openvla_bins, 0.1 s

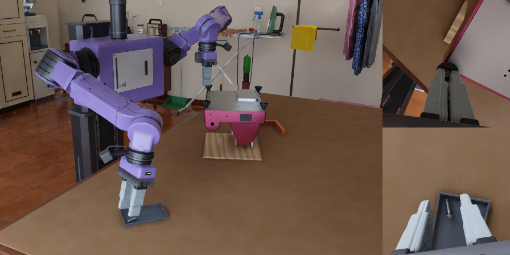R -157 202 1071, -21 96 16, -63 -26 73, 38. L 60 -176 1640, -1 94 33, 24 32 -92, 7. Base. Camera 587, 1 -94 -33

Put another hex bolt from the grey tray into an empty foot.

128 128 128 128 128 128 102 128 128 128 128 128 128 0 128 128 128
